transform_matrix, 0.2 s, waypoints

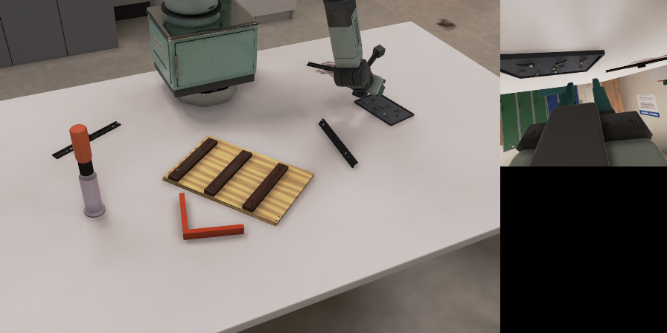R 258 426 52, -41 70 -58, -87 -50 1, 34. Camera 1382 -508 884, -70 34 -63, 42 91 2
matrix: 0.285 -0.866 -0.410 0.258 -0.504 -0.499 0.705 0.426 -0.815 0.006 -0.579 0.052; gripper: 0.034

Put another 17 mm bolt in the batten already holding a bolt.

matrix: 0.288 -0.866 -0.409 0.258 -0.497 -0.500 0.710 0.429 -0.819 -0.001 -0.574 0.048
